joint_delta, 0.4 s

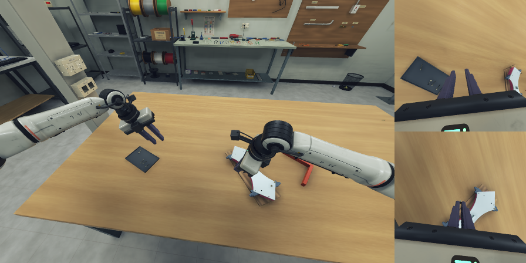R joints 56 48 -66 121 -122 88 10, 436 -168 91, 25 9 -96, 81 -57 15, 6. L joints 76 43 -81 80 -88 68 48, 578 187 107, 16 -34 -93, 22 -90 37, 30. Torso joints 356. Base. Head 0 44. Camera 152 0 569, 72 0 -69, 0 -100 0

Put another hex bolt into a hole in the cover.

R491613530526623550468494 L501556461516395489285500 B500500500
